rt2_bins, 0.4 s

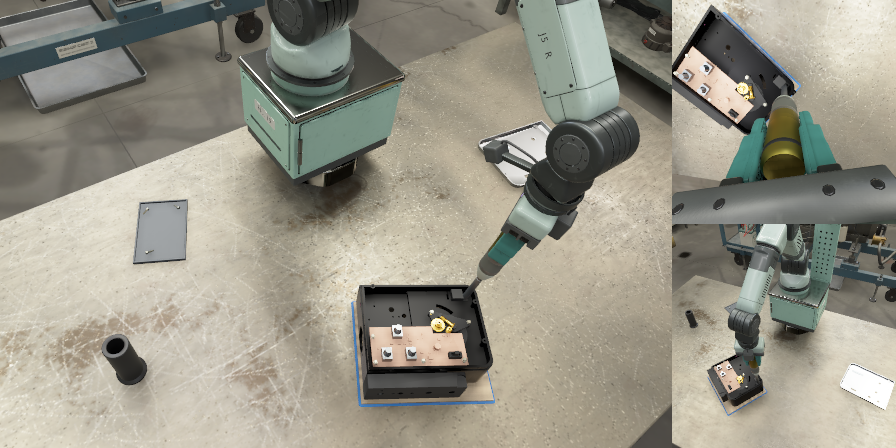R 486 0 234, -9 -3 -100, -36 93 1, 33. Camera 662 -489 829, -46 40 -80, 57 82 8

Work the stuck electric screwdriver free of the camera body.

0 128 128 128 128 128 128 252
